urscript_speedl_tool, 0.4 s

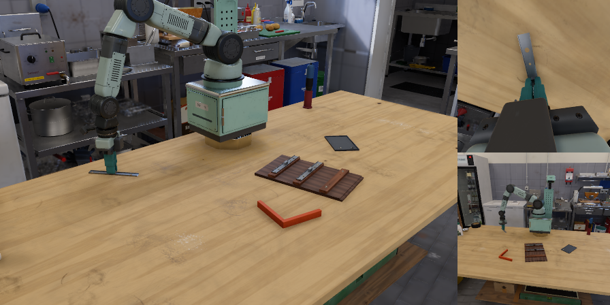R -396 628 1314, 1 100 0, -13 0 -99, 7. Camera 647, 0 40 92, 100 0 0

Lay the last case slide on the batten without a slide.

speedl(in_tool([0.023, 0.004, -0.058, 0.00, 0.00, 0.00]), a=5)
rq_move(255)
